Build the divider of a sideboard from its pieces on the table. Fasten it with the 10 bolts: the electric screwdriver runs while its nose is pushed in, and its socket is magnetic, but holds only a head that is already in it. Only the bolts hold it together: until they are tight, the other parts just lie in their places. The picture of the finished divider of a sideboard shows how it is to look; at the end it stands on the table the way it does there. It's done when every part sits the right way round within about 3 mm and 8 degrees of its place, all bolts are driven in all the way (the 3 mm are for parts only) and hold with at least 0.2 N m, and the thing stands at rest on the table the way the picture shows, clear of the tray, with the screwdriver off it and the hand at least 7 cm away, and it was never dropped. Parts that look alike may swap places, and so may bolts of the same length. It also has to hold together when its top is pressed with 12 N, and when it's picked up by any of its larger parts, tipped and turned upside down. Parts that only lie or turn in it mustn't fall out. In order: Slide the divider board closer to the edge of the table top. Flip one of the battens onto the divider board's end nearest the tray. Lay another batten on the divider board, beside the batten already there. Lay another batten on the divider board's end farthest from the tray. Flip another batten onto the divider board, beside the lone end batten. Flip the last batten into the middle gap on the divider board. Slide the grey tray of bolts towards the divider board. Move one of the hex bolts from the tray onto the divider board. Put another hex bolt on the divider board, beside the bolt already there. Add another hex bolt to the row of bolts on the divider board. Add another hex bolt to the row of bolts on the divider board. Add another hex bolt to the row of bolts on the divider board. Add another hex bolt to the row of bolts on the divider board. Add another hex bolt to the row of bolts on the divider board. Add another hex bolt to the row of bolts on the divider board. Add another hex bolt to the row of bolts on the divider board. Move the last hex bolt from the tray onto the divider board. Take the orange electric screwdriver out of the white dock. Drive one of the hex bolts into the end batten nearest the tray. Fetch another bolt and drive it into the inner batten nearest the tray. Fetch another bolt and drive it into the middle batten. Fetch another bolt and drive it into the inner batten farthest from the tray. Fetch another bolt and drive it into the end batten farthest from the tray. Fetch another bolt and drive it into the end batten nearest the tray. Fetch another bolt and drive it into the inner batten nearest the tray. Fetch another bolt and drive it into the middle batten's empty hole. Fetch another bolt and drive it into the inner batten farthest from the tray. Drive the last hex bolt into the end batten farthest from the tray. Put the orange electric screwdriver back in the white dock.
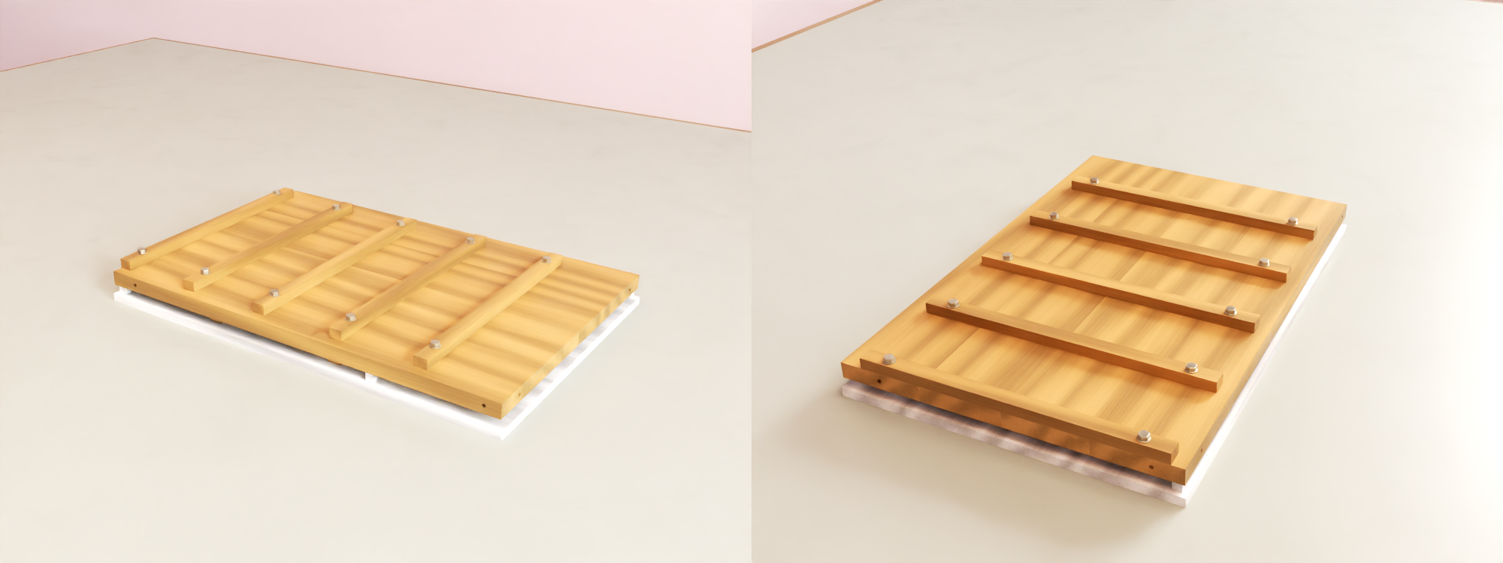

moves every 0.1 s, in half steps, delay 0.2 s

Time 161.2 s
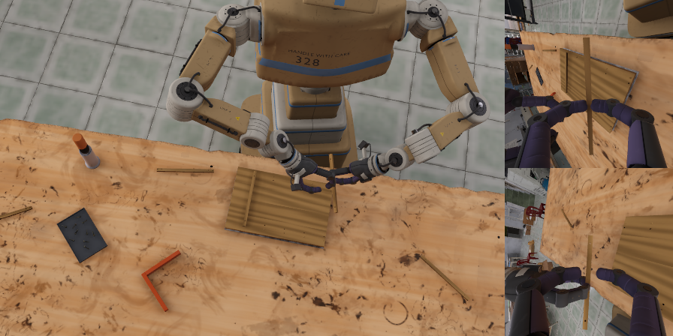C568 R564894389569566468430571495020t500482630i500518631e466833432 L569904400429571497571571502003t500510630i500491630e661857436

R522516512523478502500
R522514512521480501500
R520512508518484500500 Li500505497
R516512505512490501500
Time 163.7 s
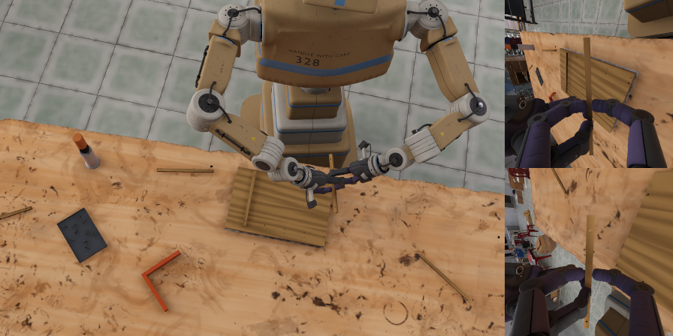C568 R573903393572570501430572498009t500486628i500512629e479838427 L569904400429571497571571502002t500511630i500491630e661857436

hold
Ri500498500
Rt500502500i500497499
hold
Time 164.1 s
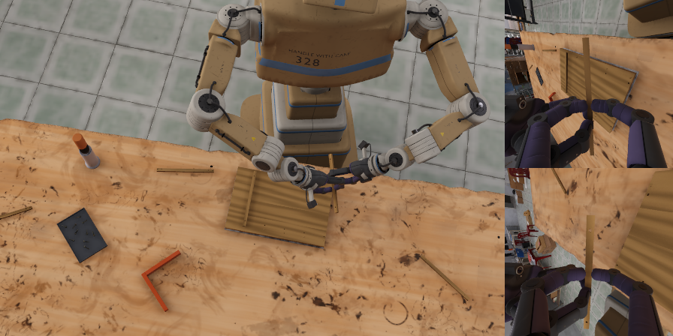C568 R573903393572570501430572498007t500488629i500511629e479838427 L569904400429571497571571502002t500511630i500491630e661857436

Ri500497499
Rt500502499
hold
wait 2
Ri500496499
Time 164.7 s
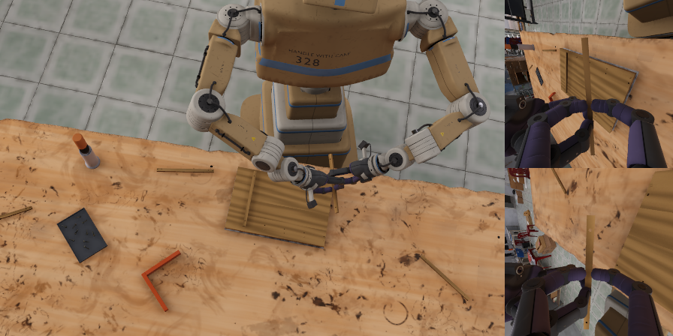C568 R573903393572570501430572498006t500488629i500511629e479838427 L569904400429571497571571502002t500511630i500491630e661857436

hold
hold
Rt500503499
hold
Ri500496498
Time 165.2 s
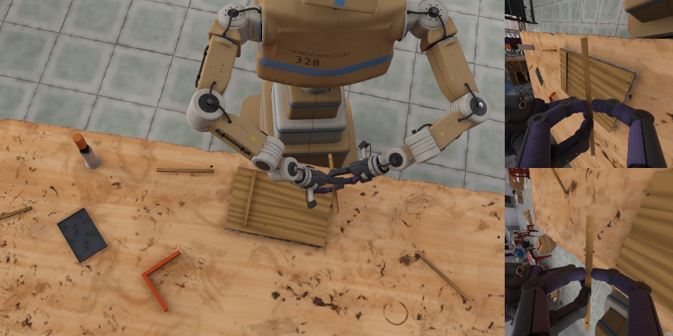C568 R573903393572570501430572498005t500488629i500510630e479838427 L569904400429571497571571502002t500511630i500491630e661857436

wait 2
Lt500498499i500503498
Lt500499500i500501500
Lt500502500i500498500
Lt500504500i500496500
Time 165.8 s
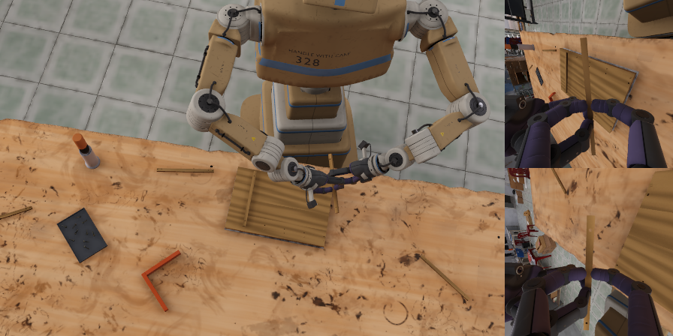C568 R573903393572570501430572498005t500488629i500510630e479838427 L569904400429571497571571502002t500511630i500491630e661857436

Lt500509501i500492500
Lt500508500i500491500
Lt500505500i500494500
hold
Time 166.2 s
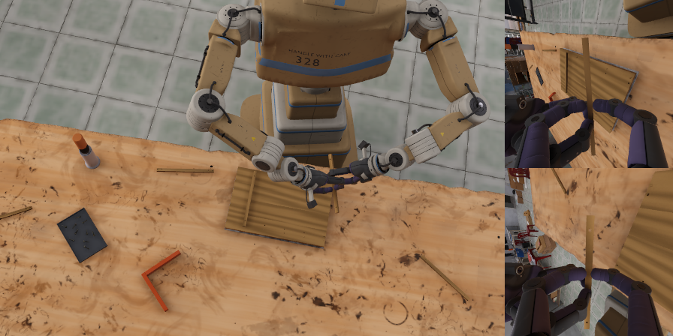C568 R573903393572570501430572498005t500488629i500510630e479838427 L569904400429571497571571502011t500515630i500487630e661857436

hold
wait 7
Rt500502499
hold
hold
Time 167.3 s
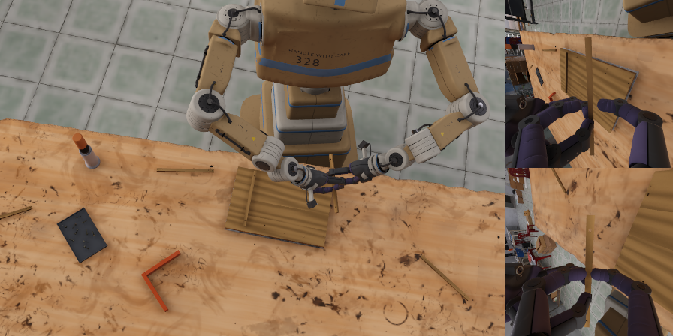C568 R573903393572570501430572498005t500488629i500510630e479838427 L569904400429571497571571502022t500520630i500482630e661857436

hold
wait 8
L502496504
L505492502
L510488502
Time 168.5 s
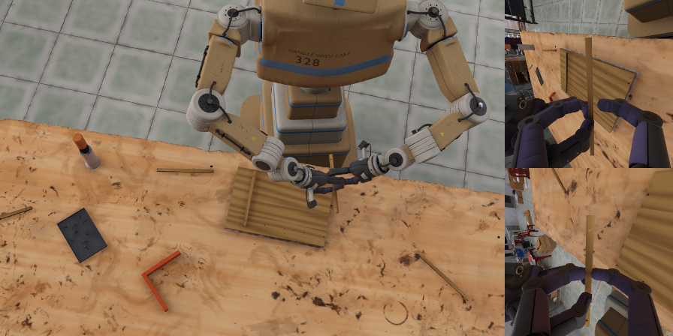C568 R573903393572570501430572498005t500488630i500510630e479838427 L570904400429571497571571502022t500520630i500482630e662857436

L520478503
R499498503501500502500 L528468506497502499500
R492500502500502504500 L531466504495504498500
R482506500500502509500 L531468504491508496500
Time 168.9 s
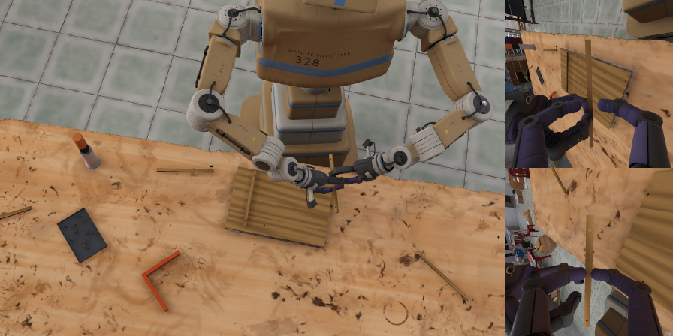C568 R573903393572570501430572498005t500488630i500510630e479838427 L573901400429571497571571502022t500520630i500482630e663856436

R468514498502504517500 L529476503483512493500
R455520496503506523500 L526486503477516489500
R445526492502508530500 L523492502474520488500
R435532490502510535500 L521492503473522487500
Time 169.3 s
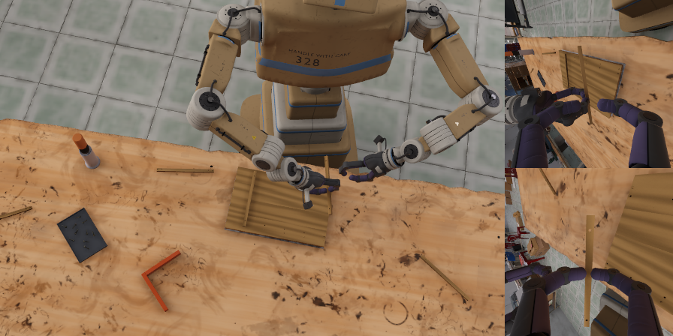C568 R568906392565576500424565500005t500488630i500510630e480836427 L579895400432573494573567490022t500520630i500481630e668852437

R433532491504510534500 L520492503473520487500
R431534492503508537500 L520492503471520488500
R432534494503508537500 L521492503473520487500
R432534494503510537500 L521492503475522486500t500499500
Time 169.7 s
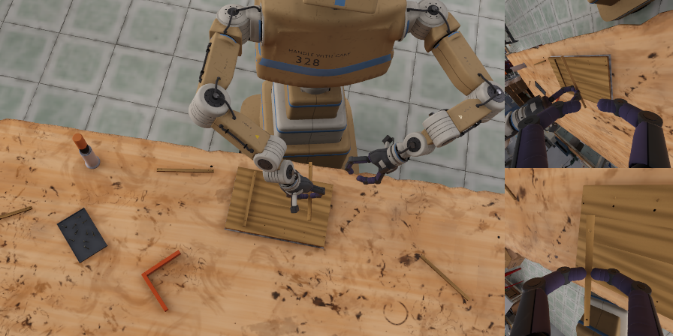C568 R554914390545590499411545507005t500488630i500510630e482832427 L584894400438577489575556465022t500520630i500481630e671848438

R431532492503510537500 L521492501475522486500
R433530491503508537500 L521492501474522484500
R442528491503508532500 L519492502474522484500
R452524493502508526500 L517490503474522484500
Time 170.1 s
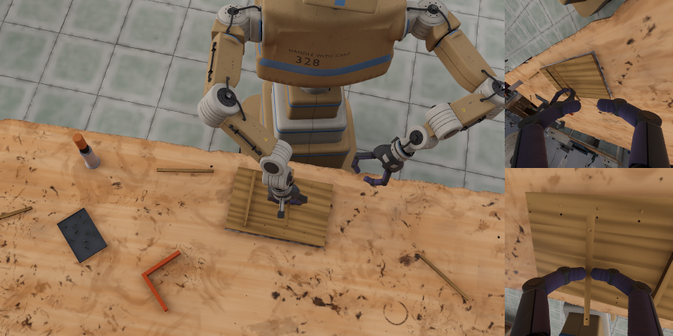C568 R538922388519598499403519515005t500488630i500510630e488830426 L590893399444581483573539443021t500519630i500481630e673844440

R466514499500504518500 L520490503477522485500
R479508502501502511500 L521490503476522483500
R492502502 L520490503476522483500e509470509
R496498502499500503500 L521490503478522482500
